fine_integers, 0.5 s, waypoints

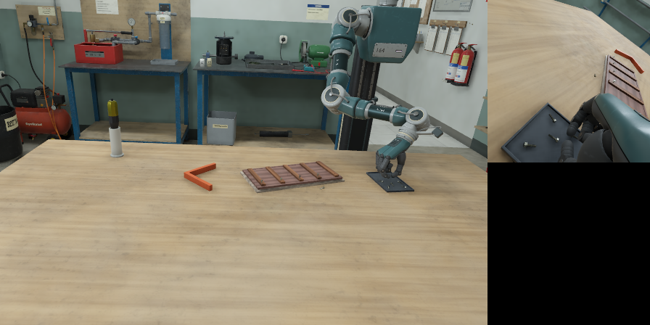R 565 -80 19, 16 0 -99, 36 -93 6, 0, tips 18 36 107, 18 58 108, 6 44 74, -10 41 66, -22 39 59. Base. Camera 1688 -604 527, -92 2 -38, 1 100 4
56465,-8030,1931,30485,5762,2433,17,1766,3560,10659,1831,5797,10797,647,4356,7401,-1008,4062,6568,-2159,3890,5924,0,0,0

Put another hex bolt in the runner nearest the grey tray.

56556,-8081,1618,30541,5517,2494,58,1770,3566,10658,1819,5787,10798,642,4366,7327,-1009,4067,6518,-2154,3889,5931,-4,-13,0
